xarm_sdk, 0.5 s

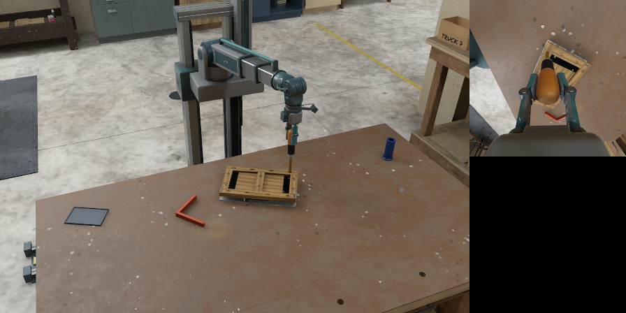R 698 124 215, 2 -1 -100, 100 4 2, 34. Base. Camera 2134 -568 1209, -79 25 -56, 31 95 -2
arm.set_servo_cartesian([697.7, 124.2, 214.6, 179.0, 0.6, 92.1])
arm.set_gripper_position(305)
base.move(0.0, 0.0, 0.0)

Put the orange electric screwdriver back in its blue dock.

arm.set_servo_cartesian([698.3, 123.3, 209.6, 179.2, 0.9, 92.1])
arm.set_gripper_position(0)
base.move(0.0, 0.1, 0.0)
